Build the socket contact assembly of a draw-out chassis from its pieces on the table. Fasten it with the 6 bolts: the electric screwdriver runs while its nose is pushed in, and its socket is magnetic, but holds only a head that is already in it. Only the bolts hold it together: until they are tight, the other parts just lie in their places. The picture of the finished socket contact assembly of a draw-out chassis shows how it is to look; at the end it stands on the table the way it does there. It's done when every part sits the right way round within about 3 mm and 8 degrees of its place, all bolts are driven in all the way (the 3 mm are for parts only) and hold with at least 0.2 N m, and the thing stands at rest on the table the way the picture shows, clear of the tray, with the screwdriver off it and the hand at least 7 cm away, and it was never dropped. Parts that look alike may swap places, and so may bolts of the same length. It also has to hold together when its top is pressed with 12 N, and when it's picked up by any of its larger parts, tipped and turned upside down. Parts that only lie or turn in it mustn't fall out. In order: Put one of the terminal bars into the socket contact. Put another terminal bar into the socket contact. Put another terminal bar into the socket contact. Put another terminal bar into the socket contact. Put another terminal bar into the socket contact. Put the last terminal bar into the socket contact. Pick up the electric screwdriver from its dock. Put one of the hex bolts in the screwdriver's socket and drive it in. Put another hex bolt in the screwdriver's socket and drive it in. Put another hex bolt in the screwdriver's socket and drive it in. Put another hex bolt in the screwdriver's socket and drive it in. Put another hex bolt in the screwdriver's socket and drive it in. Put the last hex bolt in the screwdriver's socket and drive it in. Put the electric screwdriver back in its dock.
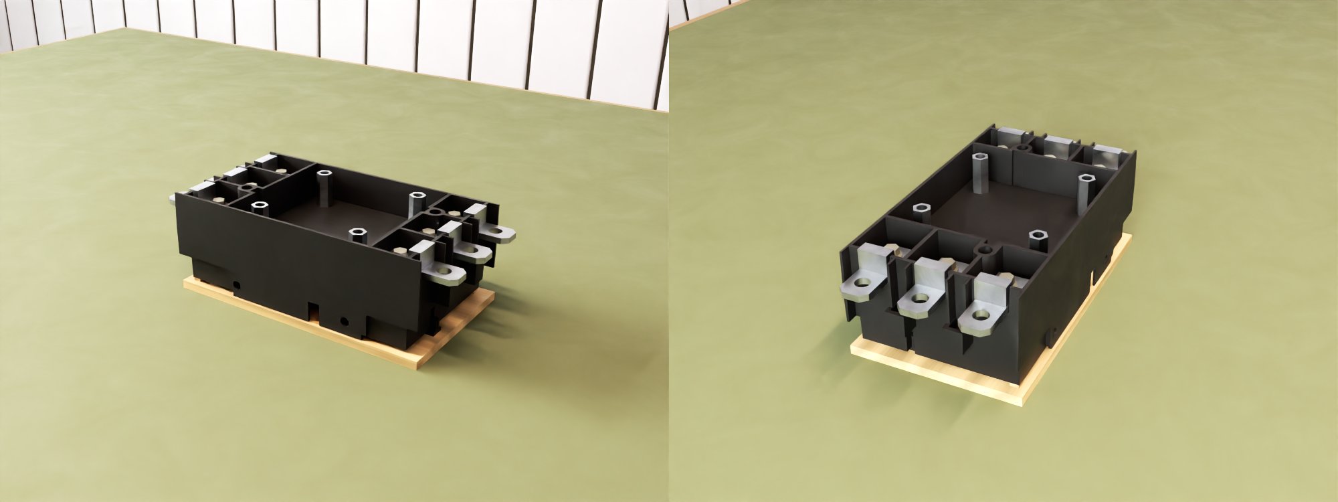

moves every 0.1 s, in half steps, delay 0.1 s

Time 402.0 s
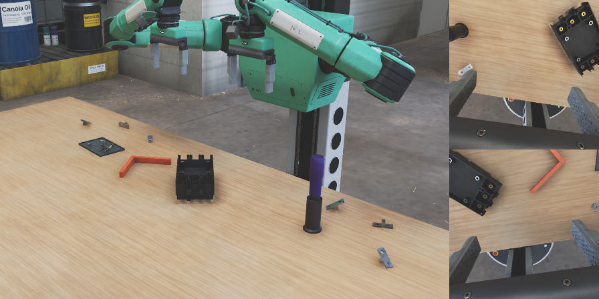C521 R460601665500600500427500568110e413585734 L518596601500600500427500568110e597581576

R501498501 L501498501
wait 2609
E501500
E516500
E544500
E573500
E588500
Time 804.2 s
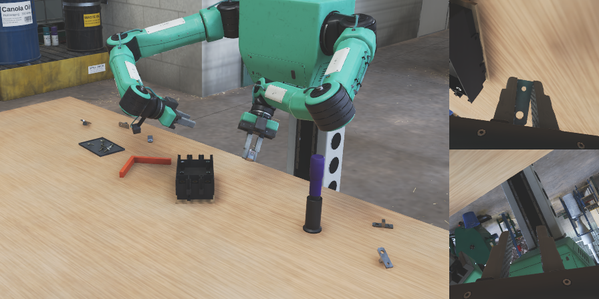C521 R476643675570546554452475584030e416599734 L518662643471581449595532496017e565602585

L451492541480534505500
L454492541480534508500
L455490543480532508500
L454490541480532508500e435474537
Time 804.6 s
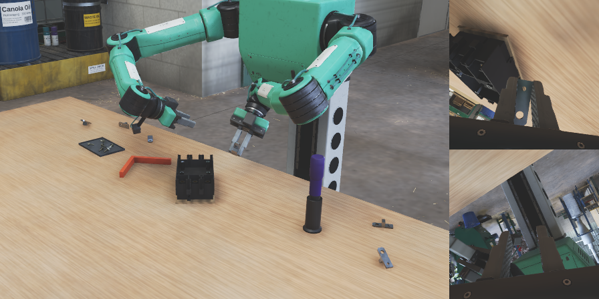C521 R476643675570546554452475584030e416599734 L508660651455572447589533469017e550599592

L452490543479532509500
L451492541480532511500
L452494543478530512500
L452494543478528515500
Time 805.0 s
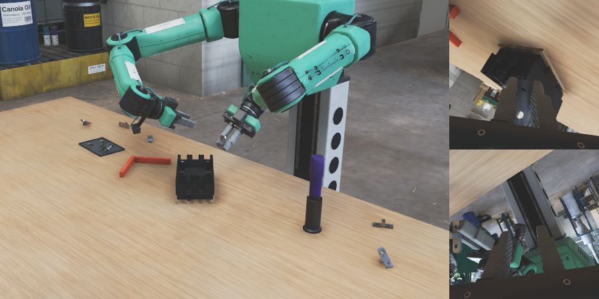C521 R476644675570546554452475584030e416599734 L498659660438560449577532444017e536595601

L449492546478528515500
L449490546480528517500
L449490546480526517500
L452490543483522517500
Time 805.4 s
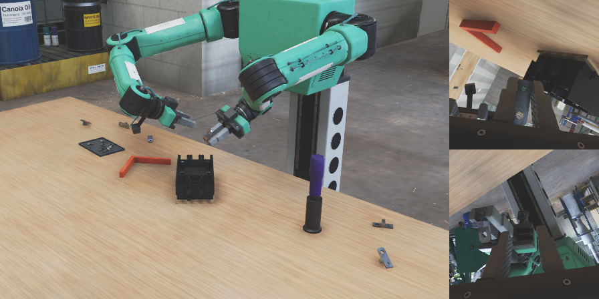C521 R476643675570546554452475584030e416599734 L487657669423545455560529425017e525592611

L454490541486516514500e484514527
L465492530491510508500e501528507
L478494521
L491496511e504512499
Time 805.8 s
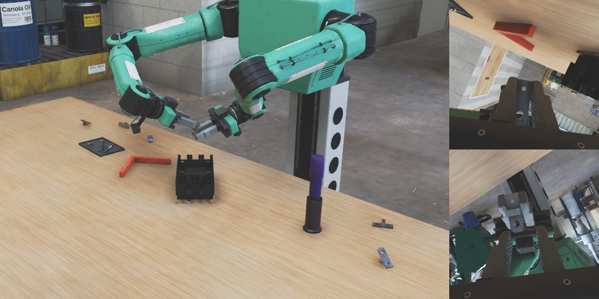C521 R475643675570546554452475584030e416598734 L477656678414533461548525416017e521593618

hold
hold
hold
hold
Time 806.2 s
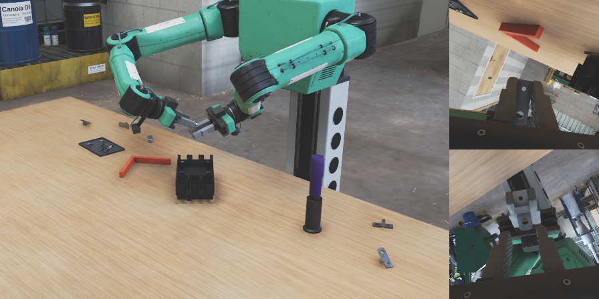C521 R476643675570546554452475584030e416598734 L475656679414533461547525416017e521595618

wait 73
R506500503
R510502507
R514504512500500497500
R515506513
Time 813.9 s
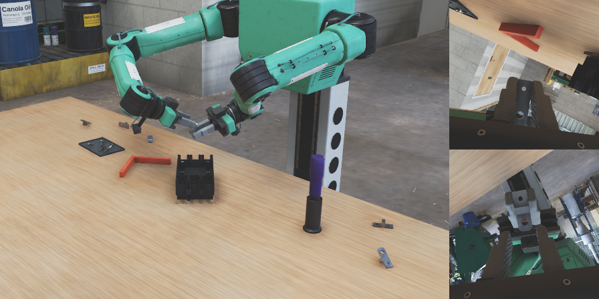C521 R476644675570546554452475584030e416599734 L475656679414533461547525416017e521595618

R517508512
R517506512
R515504510
R510502507
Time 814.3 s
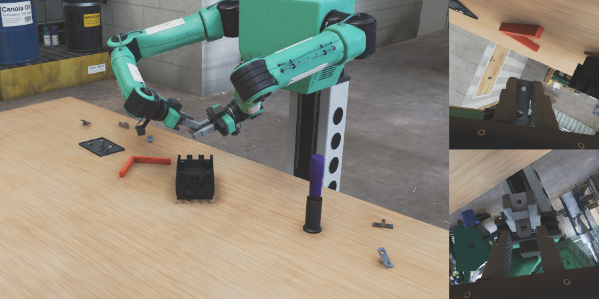C521 R479646678571545554452476584030e416600736 L475656679414533461547525416017e521595618

R507502504
hold
hold
R503498500500498500470
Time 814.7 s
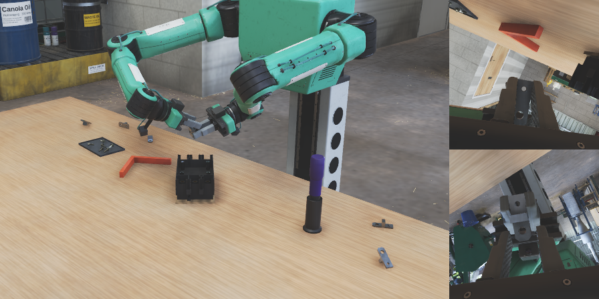C521 R480646679571545554452476584030e416601736 L475656679414533461547525416017e521595618

hold
hold
hold
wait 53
L503500500500500500514
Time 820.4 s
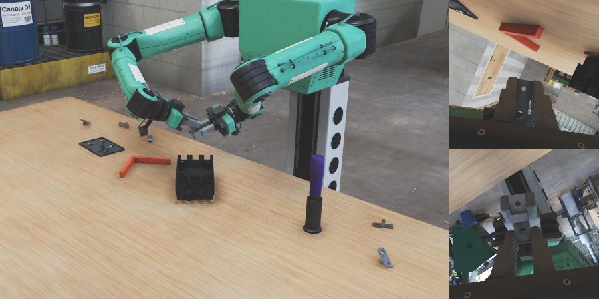C521 R480646679571545554451476584017e416601736 L475656679414533461547525416017e521595618

L503500500500500500513
hold
hold
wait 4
L508494503e504508496
